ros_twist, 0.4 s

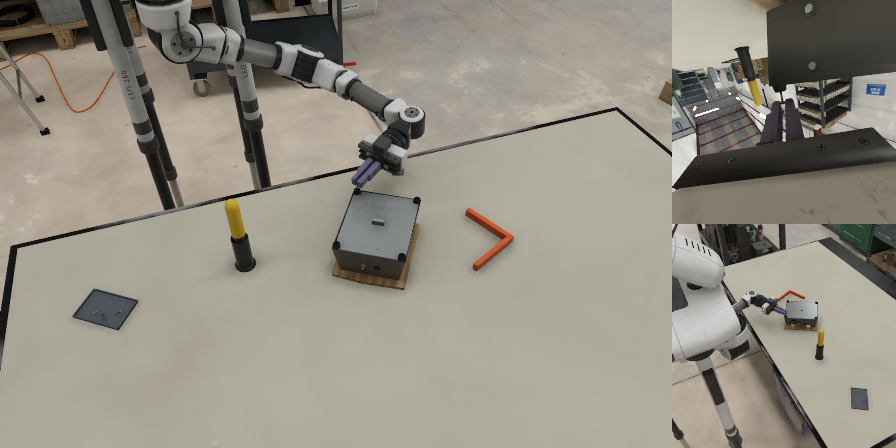R 626 326 122, 56 -81 -14, 82 57 -3, 6. Base. Camera 1526 21 954, -67 18 -72, 30 95 -4

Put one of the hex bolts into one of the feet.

twist: {linear: {x: 0.000, y: 0.000, z: -0.011}, angular: {x: 0.01, y: -0.02, z: 0.00}}
gripper: {position: 0.000}
cmd_vel: {linear: {x: 0.000, y: 0.000}, angular: {z: 0.000}}
